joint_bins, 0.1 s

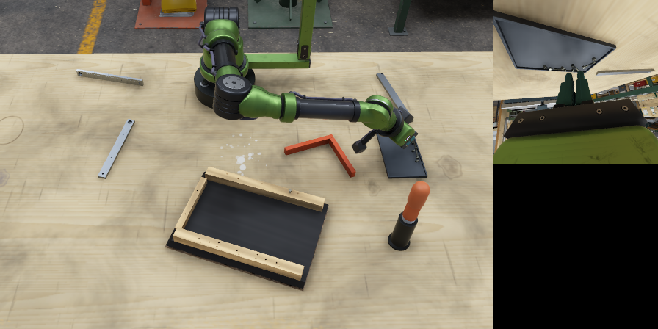R joints 0 82 82 96 -71 54 -55, 228 454 45, -37 54 -75, -83 -56 1, 9. Camera 1101 52 983, -64 1 -77, 1 100 0

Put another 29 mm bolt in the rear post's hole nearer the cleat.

127 128 128 127 128 129 126 26
